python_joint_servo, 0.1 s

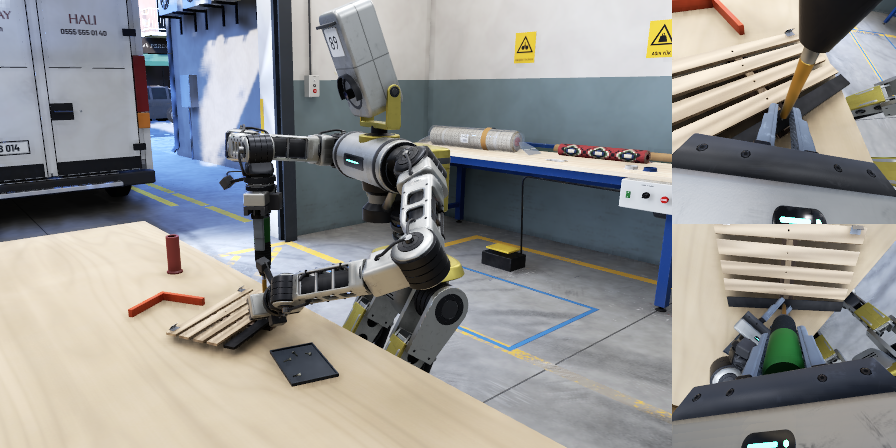R joints 96 0 -87 88 96 -93 119, 371 89 965, 0 1 -100, -50 -87 -1, 37. L joints 50 58 -81 105 121 -38 103, 371 92 795, 0 -83 -55, -100 0 0, 18. Torso joints 368. Base. Camera 666 1271 1306, -36 -90 -24, -93 37 -1
right.servo_j([1.673, -0.004, -1.516, 1.539, 1.678, -1.620, 2.069])
right.gripper.move(0.037)
left.servo_j([0.870, 1.008, -1.420, 1.837, 2.115, -0.668, 1.792])
left.gripper.move(0.018)
torso.move(0.368)
base.move(0.000, 0.000, 0.000)

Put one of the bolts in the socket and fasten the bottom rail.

right.servo_j([1.667, -0.007, -1.523, 1.535, 1.671, -1.617, 2.068])
right.gripper.move(0.000)
left.servo_j([0.871, 1.006, -1.427, 1.836, 2.105, -0.667, 1.799])
